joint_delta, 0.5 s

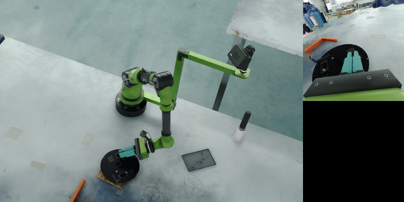R joints -54 46 -5 116 -89 88 -44, 337 102 814, 47 -81 -34, -87 -50 -2, 6. Camera 1297 494 2383, -64 -19 -75, -37 92 9

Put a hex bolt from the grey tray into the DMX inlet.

R501508501498500497507499
